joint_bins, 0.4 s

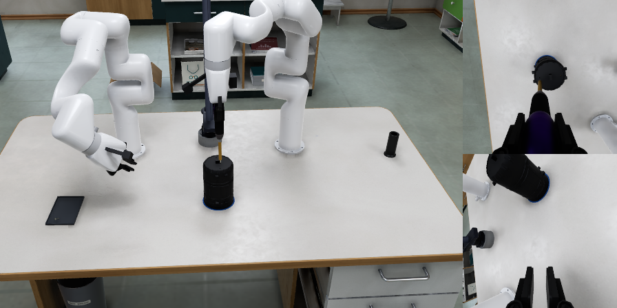R joints 2 4 -14 123 32 85 -80, 426 -279 191, -33 59 -74, 72 -35 -60, 15. L joints 23 2 17 89 -1 89 133, 431 23 383, 0 1 -100, -100 -5 0, 35. Camera 1772 -24 1119, -83 5 -56, 6 100 0

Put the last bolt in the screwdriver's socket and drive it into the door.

125 127 120 136 103 96 216 43 128 127 128 134 128 123 128 0
